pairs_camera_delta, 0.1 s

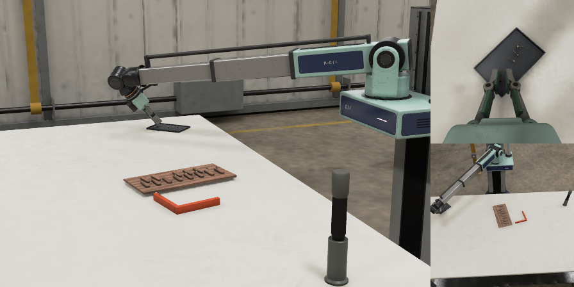R -232 -92 2573, 59 69 42, 36 24 -90, 12. Base. Camera 601, -1 -97 -26

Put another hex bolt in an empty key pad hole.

position x=-1 y=-4 z=-1 rotation rx=+0.2 ry=-0.4 rz=-0.6 | base forward=+0 left=+0 turn_left=+0.0
